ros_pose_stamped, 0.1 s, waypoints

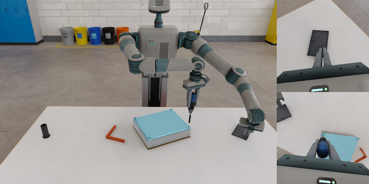R 559 178 249, -1 -1 -100, 38 -92 0, 37. L 574 553 39, -50 22 -84, 41 91 -1, 6. Base. Camera 1648 -142 896, -89 0 -46, 0 100 -1
right_pose: {position: {x: 0.5589, y: 0.1776, z: 0.2489}, orientation: {x: 0.981, y: 0.194, z: -0.005, w: 0.002}}
right_gripper: {position: 0.0372}
left_pose: {position: {x: 0.5740, y: 0.5532, z: 0.0388}, orientation: {x: -0.203, y: -0.938, z: -0.056, w: 0.277}}
left_gripper: {position: 0.0058}
base: {forward: 0.0000, left: 0.0000, turn_left: 0.000}

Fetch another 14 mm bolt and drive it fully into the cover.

right_pose: {position: {x: 0.5615, y: 0.1784, z: 0.2437}, orientation: {x: 0.981, y: 0.195, z: -0.005, w: 0.002}}
right_gripper: {position: 0.0006}
left_pose: {position: {x: 0.5739, y: 0.5533, z: 0.0389}, orientation: {x: -0.208, y: -0.936, z: -0.056, w: 0.277}}
left_gripper: {position: 0.0079}
base: {forward: -0.0006, left: 0.0008, turn_left: 0.001}
